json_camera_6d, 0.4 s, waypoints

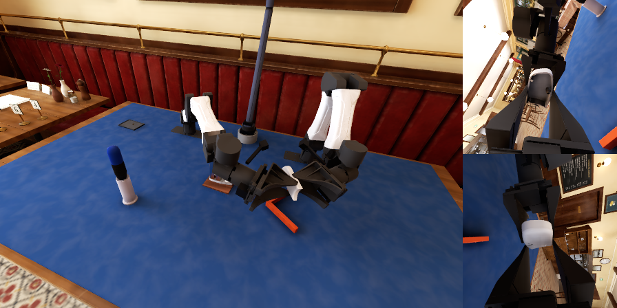R 152 86 544, 87 44 -21, 18 -69 -70, 44. L 165 70 562, -85 26 -45, -18 67 72, 43. Camera 560, 4 -81 -58
{"right": {"position": [0.152, 0.086, 0.544], "rotation": [0.457, -0.574, 0.679, 0.181, -0.688, -0.703], "gripper": 0.044}, "left": {"position": [0.165, 0.070, 0.562], "rotation": [-0.490, -0.693, 0.529, -0.177, 0.673, 0.718], "gripper": 0.043}}

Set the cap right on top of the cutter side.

{"right": {"position": [0.152, 0.086, 0.544], "rotation": [0.457, -0.575, 0.679, 0.181, -0.688, -0.703], "gripper": 0.041}, "left": {"position": [0.165, 0.070, 0.562], "rotation": [-0.491, -0.691, 0.530, -0.175, 0.675, 0.717], "gripper": 0.055}}
